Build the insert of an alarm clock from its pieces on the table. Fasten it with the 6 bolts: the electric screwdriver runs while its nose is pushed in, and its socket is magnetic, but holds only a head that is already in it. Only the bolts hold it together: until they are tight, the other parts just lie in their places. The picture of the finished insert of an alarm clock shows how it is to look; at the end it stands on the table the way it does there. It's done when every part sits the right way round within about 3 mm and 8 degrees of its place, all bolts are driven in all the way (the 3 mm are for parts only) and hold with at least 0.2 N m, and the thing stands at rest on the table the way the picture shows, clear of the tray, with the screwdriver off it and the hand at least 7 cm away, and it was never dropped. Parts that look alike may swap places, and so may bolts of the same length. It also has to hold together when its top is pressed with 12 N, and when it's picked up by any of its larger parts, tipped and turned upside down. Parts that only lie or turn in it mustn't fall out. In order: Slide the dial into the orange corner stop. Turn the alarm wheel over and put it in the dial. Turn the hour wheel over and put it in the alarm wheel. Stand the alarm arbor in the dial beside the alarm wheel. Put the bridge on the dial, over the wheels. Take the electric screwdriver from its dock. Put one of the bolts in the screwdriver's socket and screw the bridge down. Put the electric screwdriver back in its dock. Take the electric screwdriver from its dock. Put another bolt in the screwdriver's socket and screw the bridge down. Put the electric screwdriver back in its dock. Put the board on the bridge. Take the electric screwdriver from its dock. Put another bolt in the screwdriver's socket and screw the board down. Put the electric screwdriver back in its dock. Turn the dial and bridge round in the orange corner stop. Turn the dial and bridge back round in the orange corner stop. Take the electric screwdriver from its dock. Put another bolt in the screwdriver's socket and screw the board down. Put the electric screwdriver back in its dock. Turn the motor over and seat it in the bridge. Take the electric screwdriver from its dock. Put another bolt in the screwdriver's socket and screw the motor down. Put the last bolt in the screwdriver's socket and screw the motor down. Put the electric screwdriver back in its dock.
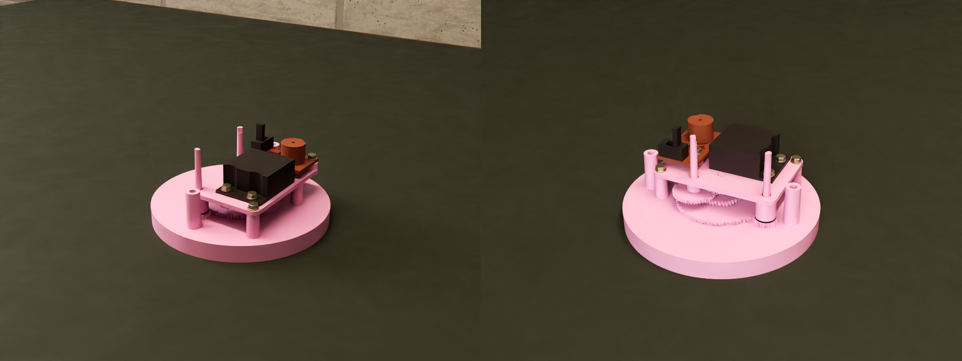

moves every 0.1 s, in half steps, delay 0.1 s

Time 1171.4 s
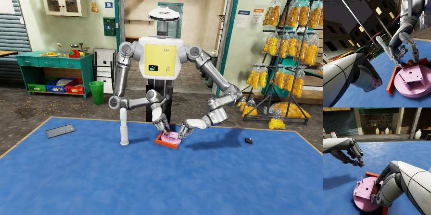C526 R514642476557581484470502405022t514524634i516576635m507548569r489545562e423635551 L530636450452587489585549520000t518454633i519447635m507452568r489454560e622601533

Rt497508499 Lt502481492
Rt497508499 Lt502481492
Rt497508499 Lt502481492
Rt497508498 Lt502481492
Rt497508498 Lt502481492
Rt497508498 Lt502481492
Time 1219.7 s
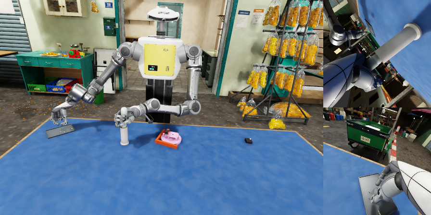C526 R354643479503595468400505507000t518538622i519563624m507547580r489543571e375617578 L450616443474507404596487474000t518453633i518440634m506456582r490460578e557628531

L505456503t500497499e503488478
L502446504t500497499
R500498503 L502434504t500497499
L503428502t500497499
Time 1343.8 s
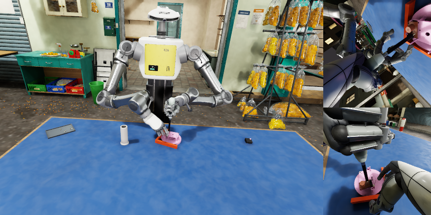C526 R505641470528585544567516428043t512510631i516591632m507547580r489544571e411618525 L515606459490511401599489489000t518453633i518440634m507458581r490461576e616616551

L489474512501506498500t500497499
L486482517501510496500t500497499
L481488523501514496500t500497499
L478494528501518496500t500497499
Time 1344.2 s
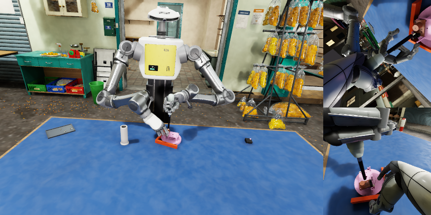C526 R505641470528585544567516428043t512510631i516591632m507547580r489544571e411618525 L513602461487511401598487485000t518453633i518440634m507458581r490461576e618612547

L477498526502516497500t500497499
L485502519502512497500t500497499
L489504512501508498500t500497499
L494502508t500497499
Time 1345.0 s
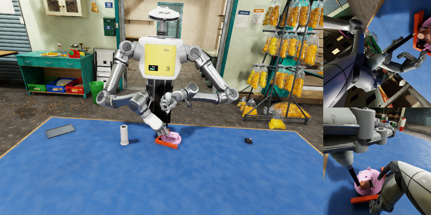C526 R505641470528585544567515428043t512510631i516591632m507547580r489544571e411618525 L508602467475511404595484473000t518453633i518440634m507458581r490461576e622607543

Lt500497499
Lt500497499
Lt500497499
Lt500497499
L499498502t500497499
Lt500497499
Lt500497499
Lt500497499
Lt500497499
Lt500497499
Lt500497499
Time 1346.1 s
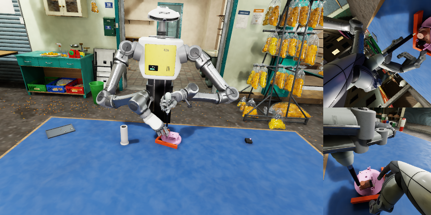C526 R505641470528585544567516428043t512510631i516591632m507547580r489544571e411618525 L508603467474512404595484473000t518453633i518440634m507458581r490461576e622607543

Lt500497499
Lt500497499
Lt500497499
Lt500497499
Lt500497499
Lt500497499
Lt500497499
Lt500497499
Lt500497499
Lt500497499
Lt500497499
Lt500497499
Lt500497499
Lt500497499
Lt500497499
Lt500497499
Lt500497499
Lt500497499
Lt500497499
Lt500497499
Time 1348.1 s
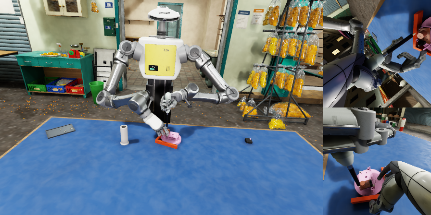C526 R505641470528585544567516428043t512510631i516591632m507547580r489544571e411618525 L508603467474512404595484473000t518453633i518440634m507458581r490461576e622607543

Lt500497499
Lt500497499
Lt500497499
Lt500497499
Lt500497499
Lt500497499
Lt500497499
Lt500497499
Lt500497499
Lt500497499
Lt500497499
Lt500497499
Lt500497499
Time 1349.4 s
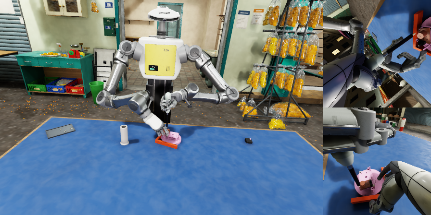C526 R505641470528585544567516428043t512510631i516591632m507547580r489544571e411618525 L508603467474512404595484473000t518453633i518440634m507458581r490461576e622607543

Lt500497499
Lt500497499
Lt500497499
Lt500497499
Lt500497499
Lt500497499
Lt500497499
Lt500497499
Lt500497499
Lt500497499
Lt500497499
Lt500497499
Lt500497499
Lt500497499
Lt500497499
Lt500497499
Lt500497499
Lt500497499
Lt500497499
Lt500497499
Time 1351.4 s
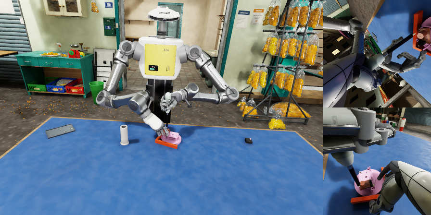C526 R505641470528585544567516428043t512510631i516591632m507547580r489544571e411618525 L508603467474512404595484473000t518453633i518440634m507458581r490461576e622607543

Lt500497499
Lt500497499
Lt500497499
Lt500497499
Lt500497499
Lt500497499
Lt500497499
Lt500497499
Lt500497499
Lt500497499
Lt500497499
Lt500497499
Lt500497499
Lt500497499
Lt500497499
Lt500497499
Lt500497499
Lt500497499
Lt500497499
Lt500497499
Lt500497499
Lt500497499
L498498503t500497499
L497498505t500497499
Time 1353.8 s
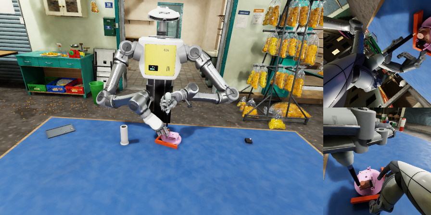C526 R505641470528585544567516428043t512510631i516591632m507547580r489544571e411618525 L508603467474512404595484473000t518453633i518440634m507458581r490461576e622607543

L497502505t500497499
L498506503t500497499
L499506502t500497499
L499506502t500497499
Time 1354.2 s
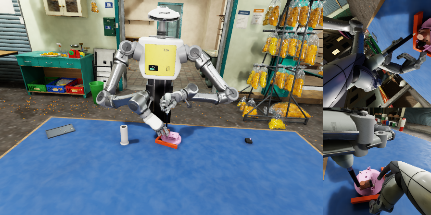C526 R505641470528585544567516428043t512510631i516591632m507547580r489544571e411618525 L507604468474512404595484473000t518453633i518440634m507458581r490461576e621608544

L499508502t500497499
L499508504t500497499
L499504504t500497499
Lt500497499
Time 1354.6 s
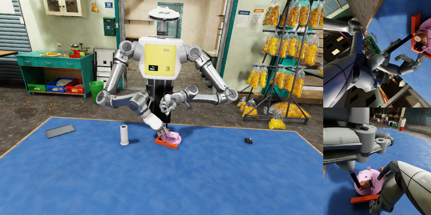C526 R505641470528585544567516428043t512510631i516591632m507547580r489544571e411618525 L507606468474512404595484473000t518453633i518440634m507458581r490461576e621609545

L499498502t500497499
Lt500497499
Lt500497499
Lt500497499
Lt500497499
Lt500497499
Lt500497499
Lt500497499
Lt500497499
Lt500497499
Lt500497499
Lt500497499
Lt500497499
Lt500497499
Lt500497499
Lt500497499
Lt500497499
Lt500497499
Lt500497499
Lt500497499
Lt500497499
Lt500497499
Lt500497499
Lt500497499
L499498502t500497499
Lt500497499
L499498502t500497499
Lt500497499
L499498502t500497499
Lt500497499
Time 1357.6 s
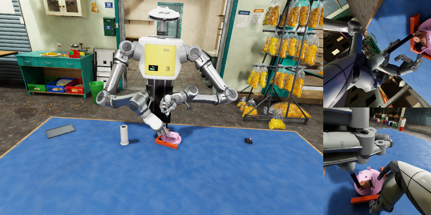C526 R505641470528585544567516428043t512510631i516591632m507547580r489544571e411618525 L507606467474512404595484473000t518453633i518440634m507458581r490461576e621609545

Lt500497499
Lt500497499
Lt500497499
Lt500497499
Lt500497499
Lt500497499
Lt500497499
Lt500497499
Lt500497499
Lt500497499
Lt500497499
Lt500497499
Lt500497499
Lt500497499
Lt500497499
Lt500497499
Lt500497499
Lt500497499
Lt500497499
Lt500497499
Lt500497499
Lt500497499
L499498502t500497499
L499500502t500497499
L499500502t500497499
Lt500497499
L499498502t500497499
Lt500497499
Lt500497499
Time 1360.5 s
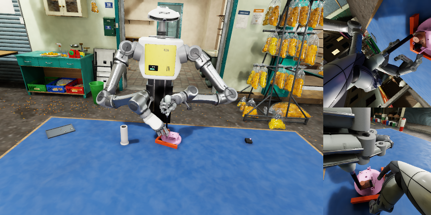C526 R505641470528585544567516428043t512510631i516591632m507547580r489544571e411618525 L508607467474512404595484473000t518453633i518440634m507458581r490461576e621609546

Lt500497499
Lt500497499
Lt500497499
Lt500497499
Lt500497499
Lt500497499
Lt500497499
Lt500497499
Lt500497499
Lt500497499
Lt500497499
Lt500497499
Lt500497499
Lt500497499
Lt500497499
Lt500497499
Lt500497499
L499498502t500497499
Lt500497499
L499500502t500497499
Lt500497499
Lt500497499
L499498502t500497499
Lt500497499
L499500502t500497499
Lt500497499
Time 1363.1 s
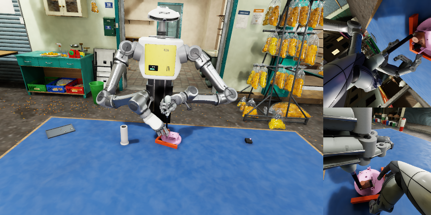C526 R505641470528585544567516428043t512510631i516591632m507547580r489544571e411618525 L508607467474512404595484473000t518453633i518440634m507458581r490461576e621609546

Lt500497499
Lt500497499
L500498503t500497499
Lt500497499
Lt500497499
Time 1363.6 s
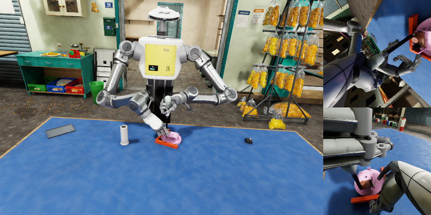C526 R505641470528585544567516428043t512510631i516591632m507547580r489544571e411618525 L508608467474512404595484473000t518453633i518440634m507458581r490461576e621609546

Lt500497499
Lt500497499
Lt500497499
Lt500497499
Lt500497499
Lt500497499
Lt500497499
Lt500497499
Lt500497499
Lt500497499
Lt500497499
Lt500497499
Lt500497499
Lt500497499
Lt500497499
Lt500497499
Lt500497499
Lt500497499
Lt500497499
Lt500497499
Lt500497499
Lt500497499
Lt500497499
Lt500497499
Lt500497499
Lt500497499
Lt500497499
Lt500497499
Lt500497499
Lt500497499
Lt500497499
Lt500497499
Lt500497499
Lt500497499
Lt500497499
Lt500497499
Lt500497499
Lt500497499
L500496503t500497499
Lt500497499
Lt500497499
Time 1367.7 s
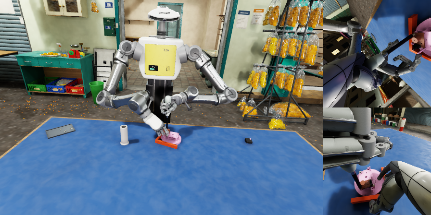C526 R505641470528585544567516428043t512510631i516591632m507547580r489544571e411618525 L508607467474512404595484473000t518453633i518440634m507458581r490461576e621609546

Lt500497499
Lt500497499
Lt500497499
Lt500497499
Lt500497499
Lt500497499
Lt500497499
Lt500497499
Lt500497499
Lt500497499
Lt500497499
Lt500497499
Lt500497499
Lt500497499
Lt500497499
Lt500497499
Lt500497499
Lt500497499
Lt500497499
Lt500497499
Lt500497499
Lt500497499
Lt500497499
Lt500497499
Lt500497499
Lt500497499
Lt500497499
Lt500497499
Lt500497499
Lt500497499
Lt500497499
Lt500497499
Lt500497499
Lt500497499
Lt500497499
Lt500497499
L499490502t500497499
L500482503t500497499
L498476503t500497499
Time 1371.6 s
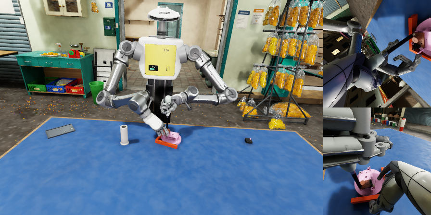C526 R505641470528585544567516428043t512510631i516591632m507547580r489544571e411618525 L508607467474512404595484473000t518453633i518440634m507458581r490461576e621609546

L496474502t500497499
L502480494502498501500t500497499
L510490485500498503500t500497499
L514496480500496503500t500497499
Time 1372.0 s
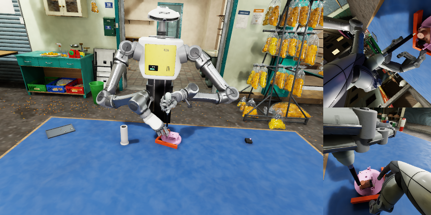C526 R505641470528585544567515428043t512510631i516591632m507547580r489544571e411618525 L508602466475512404595484473000t518453633i518440634m507458581r490461576e622607543

L514498476502496504500t500497499
L513498478501496506500t500497499
L514498480500496503500t500497499
L510500490500496503500t500497499
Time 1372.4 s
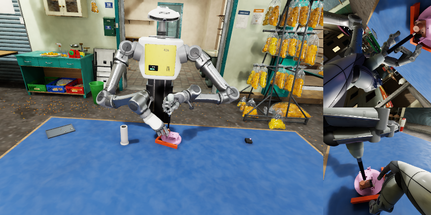C526 R505641470528585544567516428043t512510631i516591632m507547580r489544571e411618525 L512602461477511403596487476000t518453633i518440634m507458581r490461576e622607544

L502504497t500497499
L498504503t500497499
L498500503t500497499m500499495
Lt500497499
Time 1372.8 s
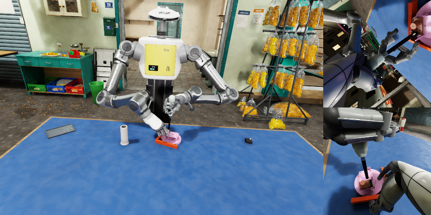C526 R505641470528585544567516428043t512510631i516591632m507547580r489544571e411618525 L513603459478511403597489477000t518453633i518440634m507458581r490461576e622608545

Lt500497499
Lt500497499
Lt500497499
Lt500497499
Lt500497499
Lt500497499
Lt500497499
Lt500497499
Lt500497499
Lt500497499
Lt500497499
Lt500497499
Lt500497499
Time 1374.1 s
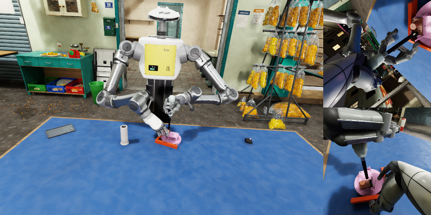C526 R505641470528585544567516428043t512510631i516591632m507547580r489544571e411618525 L513603459479511403597489477000t518453633i518440634m507458581r490461576e622608545

Lt500497499
Lt500497499
Lt500497499
Lt500497499
Lt500497499
Lt500497499
Lt500497499
Lt500497499
Lt500497499
Lt500497499
Lt500497499
Lt500497499
Lt500497499
Lt500497499
Lt500497499
Lt500497499
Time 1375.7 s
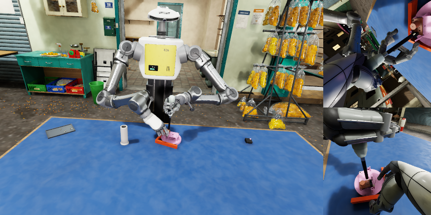C526 R505641470528585544567516428043t512510631i516591632m507547580r489544571e411618525 L513603459479511403597489477000t518453633i518440634m507458581r490461576e622608545

Lt500497499
Lt500497499
Lt500497499
Lt500497499
Lt500497499
Lt500497499
Lt500497499
Lt500497499
Lt500497499
Lt500497499
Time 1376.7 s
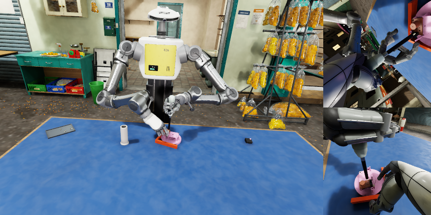C526 R505641470528585544567516428043t512510631i516591632m507547580r489544571e411618525 L513603459479511403597489477000t518453633i518440634m507458581r490461576e622608545

Lt500497499
Lt500497499
Lt500497499
Lt500497499
Lt500497499
Lt500497499
Lt500497499
Lt500497499
Lt500497499
Lt500497499
Lt500497499
Lt500497499
Lt500497499
Lt500497499
Lt500497499
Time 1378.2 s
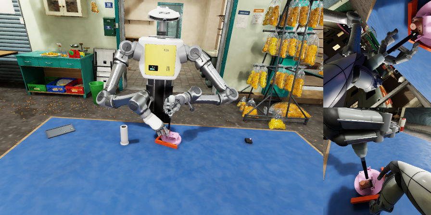C526 R505641470528585544567516428043t512510631i516591632m507547580r489544571e411618525 L513603459479511403597489477000t518453633i518440634m507458581r490461576e622608545

Lt500497499
Lt500497499
Lt500497499
Lt500497499
Lt500497499
Lt500497499
Lt500497499
Lt500497499
Lt500497499
Lt500497499
Lt500497499
Lt500497499
Lt500497499
